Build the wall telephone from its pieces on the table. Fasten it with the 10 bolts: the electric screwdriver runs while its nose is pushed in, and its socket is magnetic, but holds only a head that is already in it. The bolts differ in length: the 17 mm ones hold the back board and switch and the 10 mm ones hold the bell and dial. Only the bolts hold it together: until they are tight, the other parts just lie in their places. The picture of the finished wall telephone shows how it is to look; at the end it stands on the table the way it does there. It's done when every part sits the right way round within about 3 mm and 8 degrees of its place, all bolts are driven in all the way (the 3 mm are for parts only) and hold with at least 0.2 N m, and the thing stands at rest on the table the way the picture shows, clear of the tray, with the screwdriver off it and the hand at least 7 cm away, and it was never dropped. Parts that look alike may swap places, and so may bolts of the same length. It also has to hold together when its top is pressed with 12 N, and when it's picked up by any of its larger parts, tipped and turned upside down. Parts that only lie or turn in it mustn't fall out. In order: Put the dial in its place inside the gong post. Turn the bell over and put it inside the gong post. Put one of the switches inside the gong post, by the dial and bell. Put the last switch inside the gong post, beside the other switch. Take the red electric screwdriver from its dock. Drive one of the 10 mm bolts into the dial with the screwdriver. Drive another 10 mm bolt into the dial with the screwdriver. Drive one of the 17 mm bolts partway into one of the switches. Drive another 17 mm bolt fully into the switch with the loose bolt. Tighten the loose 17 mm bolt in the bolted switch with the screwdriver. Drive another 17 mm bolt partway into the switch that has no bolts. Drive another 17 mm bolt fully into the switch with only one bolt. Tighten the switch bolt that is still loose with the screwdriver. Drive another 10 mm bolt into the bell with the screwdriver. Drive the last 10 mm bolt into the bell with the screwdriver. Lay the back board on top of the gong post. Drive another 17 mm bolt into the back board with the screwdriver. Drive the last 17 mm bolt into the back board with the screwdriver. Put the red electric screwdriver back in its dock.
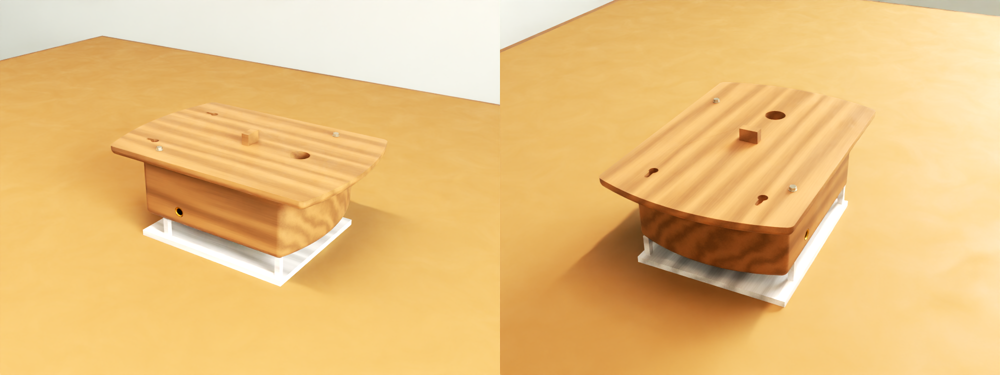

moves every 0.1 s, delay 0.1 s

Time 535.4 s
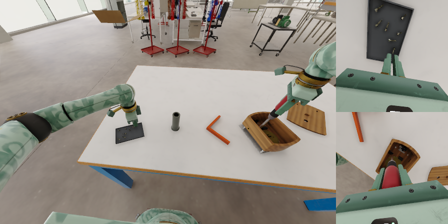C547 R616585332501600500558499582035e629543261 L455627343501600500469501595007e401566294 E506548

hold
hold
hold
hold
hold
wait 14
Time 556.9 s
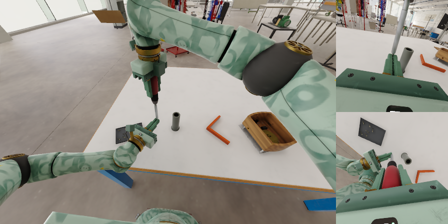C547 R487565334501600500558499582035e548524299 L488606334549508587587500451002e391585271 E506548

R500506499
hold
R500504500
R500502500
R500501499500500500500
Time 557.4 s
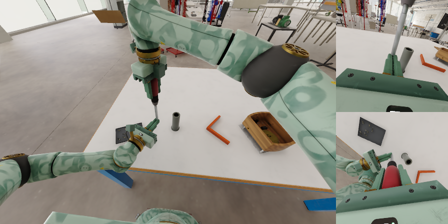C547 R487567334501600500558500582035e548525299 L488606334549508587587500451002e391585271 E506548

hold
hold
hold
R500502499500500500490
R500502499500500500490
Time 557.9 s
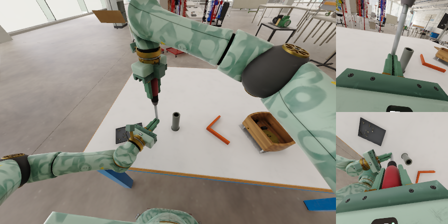C547 R487567334501600500558500582035e548525299 L488606334549508587587500451003e391585271 E506548

R500503499500500500490
R500504499500500500490
R500504499
hold
hold
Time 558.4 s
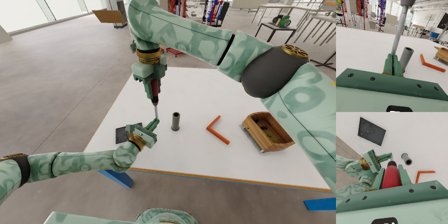C547 R487567334501600500557500582035e548526299 L488606334549508587587500451002e391585271 E506548

hold
hold
hold
hold
hold
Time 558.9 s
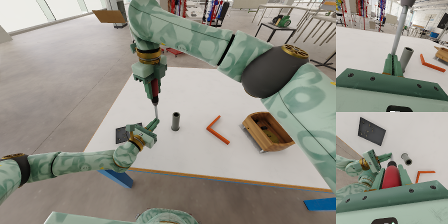C547 R487567334501600500557500582035e548526299 L488606334549508587587500451003e391585271 E506548

hold
hold
hold
R500502499
R500498499
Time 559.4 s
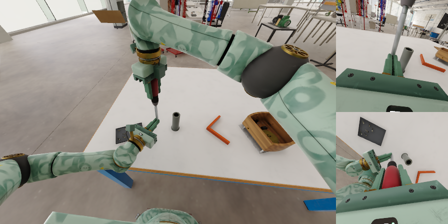C547 R487567334501600500557500582035e548526299 L488606334549508587587500451003e391585271 E506548

R500495499 L501497500501500499513
hold
hold
hold
R500497499
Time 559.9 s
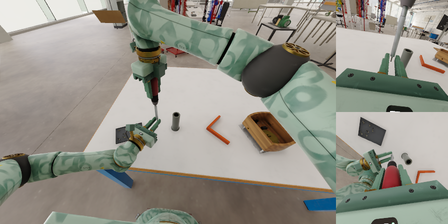C547 R487566334501600500557500582035e548525299 L488605334549507587587500451015e392585271 E506548

hold
R500496499
R500494499 L500500499
R500492499
R500492499
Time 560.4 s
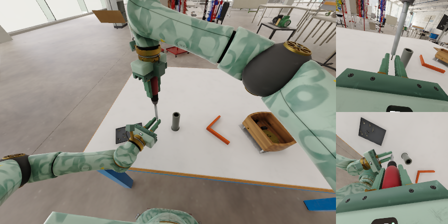C547 R487565334501600500557500582035e548524299 L488605334549507587587500451015e392585271 E506548

R500493499
hold
R501497500
hold
R500498499
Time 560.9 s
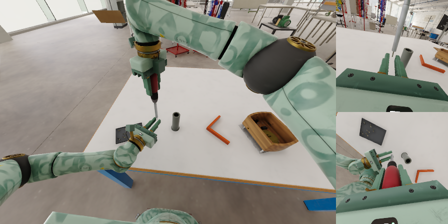C547 R487563334501600500557500582035e548523298 L488605334549507587587500451015e392585271 E506548

hold
hold
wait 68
R501496499 L498499497499500500497
R503491499 L493499490498500499496
R509489499 L489500488494499495497
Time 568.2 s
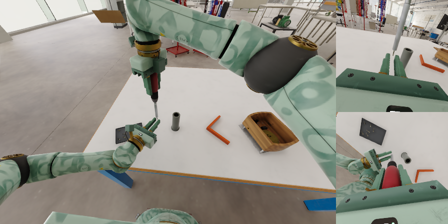C547 R487562334501600499557500582035e548522298 L487605333549508587587499451011e391585271 E506548

R520494499e521501503 L489503493485497488500
R531499499 L490505499478496482497e491494495
R537501500 L490506503475495479500
R538500498 L490506503474493478505
R538501498 L490508502473491478500
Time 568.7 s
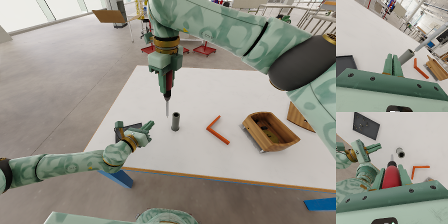C547 R503561334500600500557500582035e565522299 L480608332548526584582453468005e385582266 E506548

R538501500 L489507503474490479500
R538502499 L489507503474488480500
R538501498e533507494 L489506503474487480500
R539501498 L490506502475486481500
R539501499 L489506503475484481500
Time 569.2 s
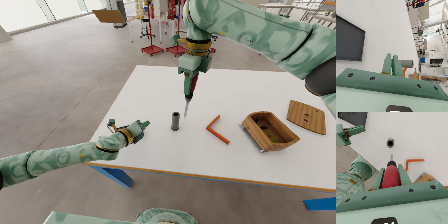C547 R522562334500600500557500582035e580524297 L475612334544546577560421512005e383580265 E506548

R538501499 L489507503475482482500
R538501498 L489507502476481483500
R538501498 L489506502476481484500
R538501498 L488506502476479484500e501496505
R538501498 L488506503477478485500
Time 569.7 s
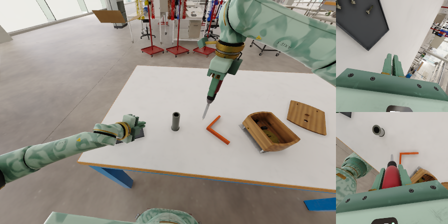C547 R543563334500600500557500582035e597527291 L469615335538565565518425564005e383579266 E506548

R538501499e524509486 L489506502478477486500
R538500499 L489506502479475487500
R538501499 L489506503479475488500
R538500499 L488505503479474489500
R538501498 L489505501480473490500
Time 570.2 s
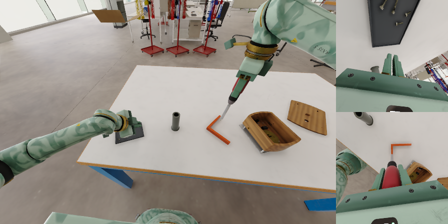C547 R564564333500600500557500582035e610530283 L462619337530581551465460585005e384579269 E506548

R538501499 L489505502481472492500
R538501499 L488506502481471493500
R538501499 L488505502482470494500
R538501499 L488505501483469495500
R538500499 L488504502484469496500
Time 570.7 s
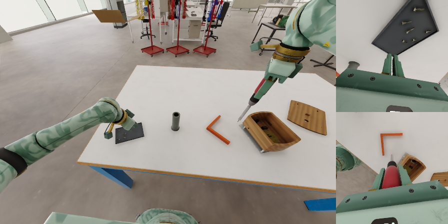C547 R588565333500600500557500582035e621533273 L455622338519593532416498555005e389579275 E506548

R536500498e509508488 L489504502485469497500
R534500498 L489504501485468498500
R531501499 L488505501486467500500
R526500499 L488505501486467501500
R520500499 L488504502488468502500
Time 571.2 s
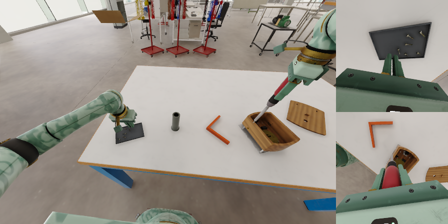C547 R604567333500600500557500582035e624536268 L449626339508599515400508501005e392578280 E506548

R515500498 L489503501490470503500
R510499498 L491502501492476503500
R505499499 L494501501495485503500
R502499500 L497500500497493502500
hold
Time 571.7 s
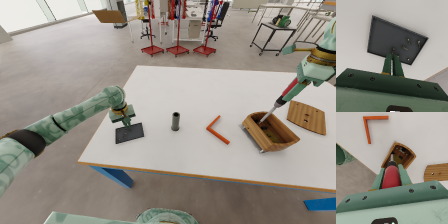C547 R611567333501600500557500582035e626537266 L445627340500600501409501458005e396574286 E506548

hold
hold
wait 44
R500500499
R499508500
R499517501
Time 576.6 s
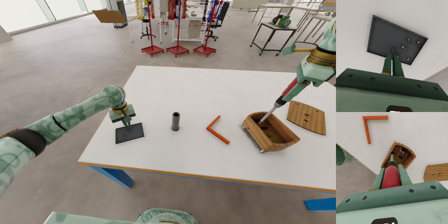C547 R611569333501600500557500582035e626538266 L445627340500600501410500457005e396574286 E506548

R500521500
R501520499
R500516498
R500511499
R499506499
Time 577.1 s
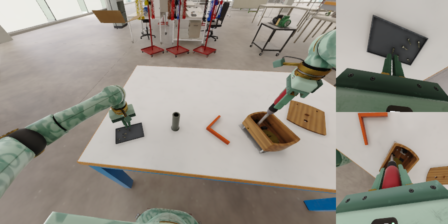C547 R611579333501600500557500582035e626543265 L445627340500600501410500457005e396574286 E506548

R499502499
R500500499
hold
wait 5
R499499500
hold
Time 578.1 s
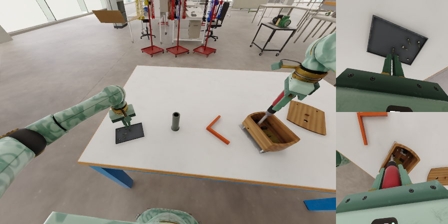C547 R611581333501600500557500582035e626545265 L445627340500600501410500457005e396574286 E506548

R499500500
hold
R500500499
R500500499
R500500499
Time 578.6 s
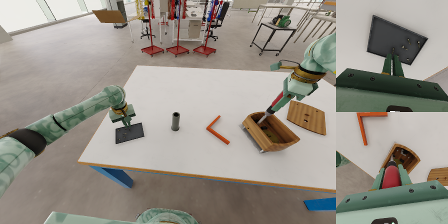C547 R611581334501600500557500582035e626545265 L445627340500600501410500457005e396574286 E506548

R500501499
hold
hold
R500501500
hold
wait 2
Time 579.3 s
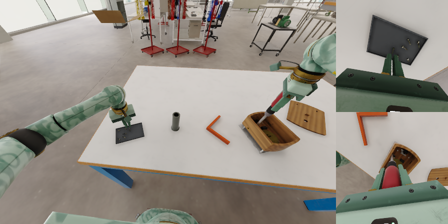C547 R611582334501600500557500582035e626545265 L445627340500600501410500457005e396574286 E506548

hold
R500495499
R500494499
R500495499
R500497499
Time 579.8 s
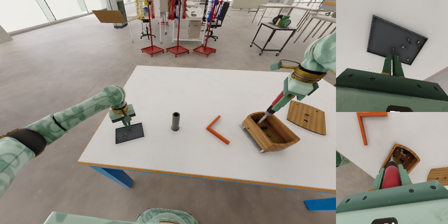C547 R611581334501600500557500582035e626545265 L445627340500600501410500457005e396574286 E506548

hold
R500500499
hold
R500500499
R500500500
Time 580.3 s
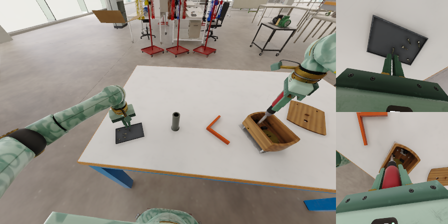C547 R611581333501600500557500582035e626545265 L445627340500600501410500457005e396574286 E506548

R500500500
hold
hold
hold
hold
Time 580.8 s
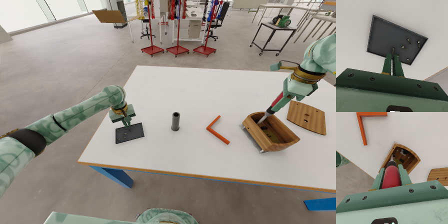C547 R611582334501600500557500582035e626545265 L445627340500600501410500457005e396574286 E506548

hold
hold
R499499499
R499500499
R499501499
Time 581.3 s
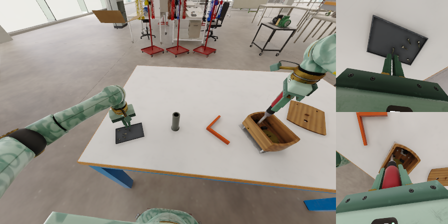C547 R611582334501600500557500582035e626545265 L445627340500600501410500457005e396574286 E506548

R500501499
R500500498
hold
R499499499
hold
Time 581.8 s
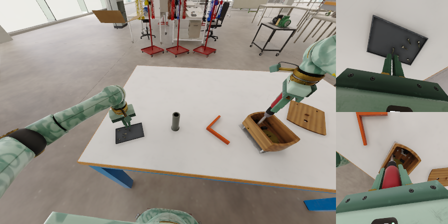C547 R611583333501600500557500582035e626546265 L445627340500600501410500457005e396574286 E506548

hold
hold
hold
R500499499
R500502500
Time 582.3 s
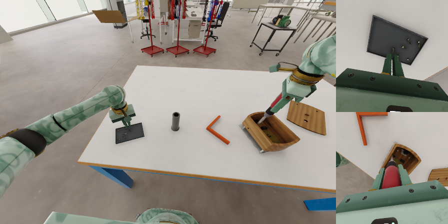C547 R611583333501600500557500582035e626546265 L445627340500600501410500457005e396574286 E506548

R500504500
R500505499
R500506499
hold
hold
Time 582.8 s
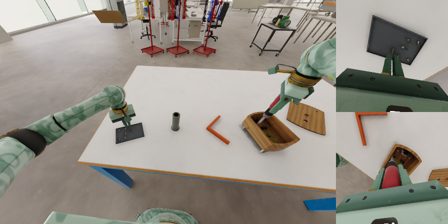C547 R611585334501600500557499582035e626547265 L445627340500600501410500457005e396574286 E506548

L500500500
hold
R500504499
hold
R500504500
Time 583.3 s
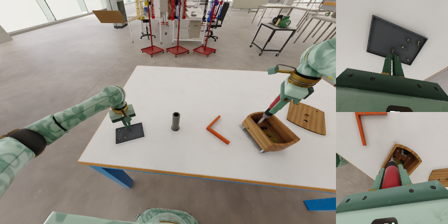C547 R611585334501600500557499582035e626547265 L445627340500600501410500457005e396574286 E506548

hold
R500504499
R500504499
hold
hold
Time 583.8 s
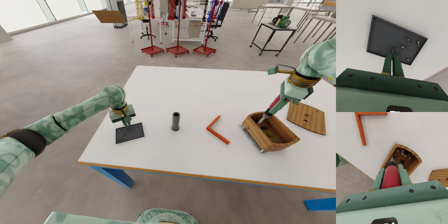C547 R611585334501600500557499582035e626547265 L445627340500600501410500457005e396574286 E506548

R500505500
hold
hold
hold
hold
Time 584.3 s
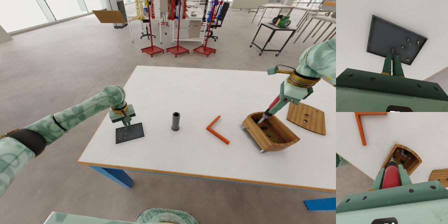C547 R611585334501600500557500582035e626547265 L445627340500600501410500457005e396574286 E506548

hold
hold
hold
R500505499
hold
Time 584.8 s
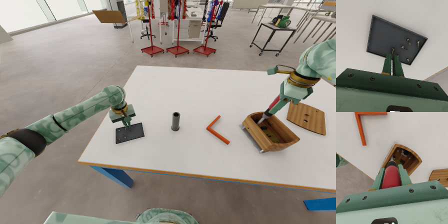C547 R611586334501600500557500582035e626547265 L445627340500600501410500457005e396574286 E506548

hold
hold
hold
hold
hold
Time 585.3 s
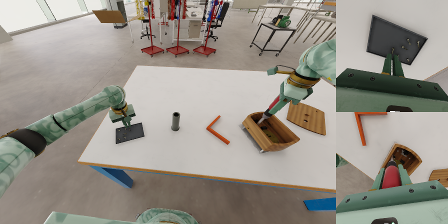C547 R611586334501600500557500582035e626547265 L445627340500600501410500457005e396574286 E506548

hold
R500505500
hold
hold
hold
